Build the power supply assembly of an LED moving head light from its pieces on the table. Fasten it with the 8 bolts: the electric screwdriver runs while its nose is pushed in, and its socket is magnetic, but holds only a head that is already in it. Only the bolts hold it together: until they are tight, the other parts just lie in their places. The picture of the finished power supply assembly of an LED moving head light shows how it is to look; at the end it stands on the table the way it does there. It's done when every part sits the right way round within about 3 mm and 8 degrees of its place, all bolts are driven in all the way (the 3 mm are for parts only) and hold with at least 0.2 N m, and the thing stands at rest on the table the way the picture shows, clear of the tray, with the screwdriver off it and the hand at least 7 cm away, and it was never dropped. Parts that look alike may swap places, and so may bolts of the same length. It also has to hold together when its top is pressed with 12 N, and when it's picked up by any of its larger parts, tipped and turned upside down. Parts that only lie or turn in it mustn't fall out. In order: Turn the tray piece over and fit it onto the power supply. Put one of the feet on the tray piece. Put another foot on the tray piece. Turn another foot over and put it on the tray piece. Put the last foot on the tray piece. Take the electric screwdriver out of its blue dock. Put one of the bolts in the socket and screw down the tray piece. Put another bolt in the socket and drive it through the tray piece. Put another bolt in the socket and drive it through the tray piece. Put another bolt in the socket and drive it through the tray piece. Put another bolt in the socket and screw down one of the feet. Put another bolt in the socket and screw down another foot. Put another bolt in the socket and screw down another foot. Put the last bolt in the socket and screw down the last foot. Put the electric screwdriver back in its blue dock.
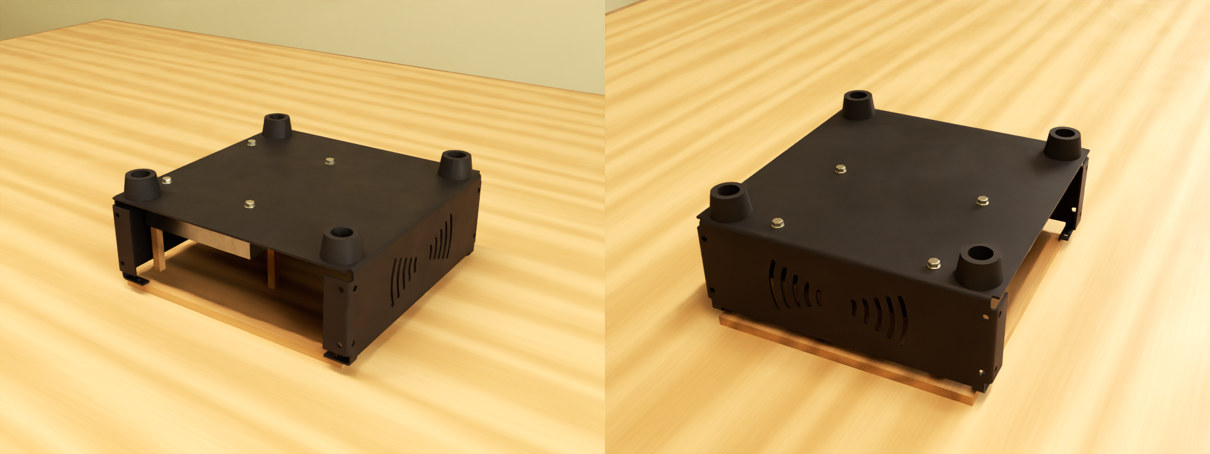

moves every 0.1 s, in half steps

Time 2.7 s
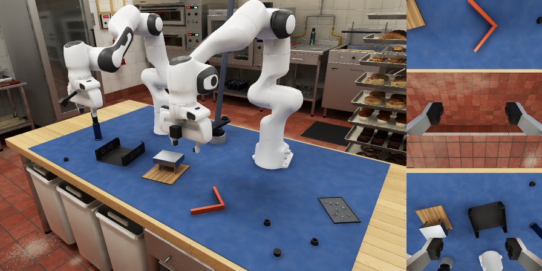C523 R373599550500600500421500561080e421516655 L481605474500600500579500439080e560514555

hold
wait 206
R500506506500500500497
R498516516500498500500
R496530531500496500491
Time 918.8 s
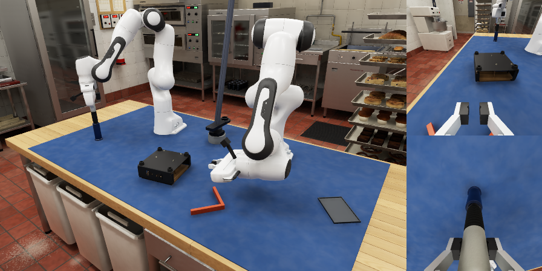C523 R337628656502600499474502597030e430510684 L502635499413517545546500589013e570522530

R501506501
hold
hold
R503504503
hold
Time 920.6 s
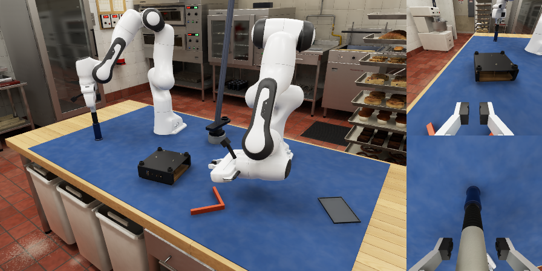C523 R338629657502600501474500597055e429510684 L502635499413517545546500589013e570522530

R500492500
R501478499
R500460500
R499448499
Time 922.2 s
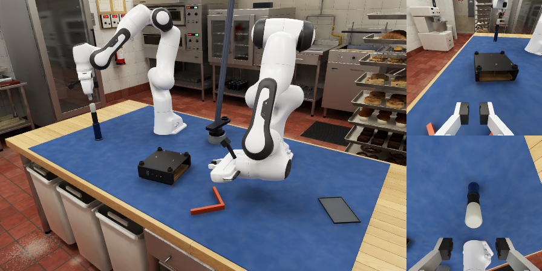C523 R337611656502600501474500597055e440511689 L502635499413517545546500589013e570522530

hold
hold
hold
hold
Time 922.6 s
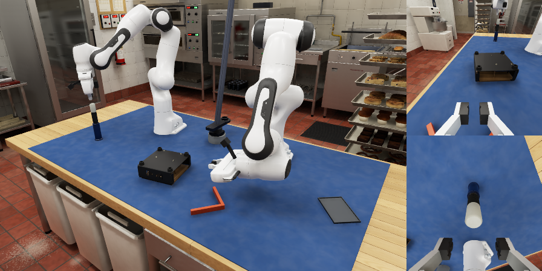C523 R337611656502600501474500597055e440511689 L502635499413517545546500589013e570522530

done
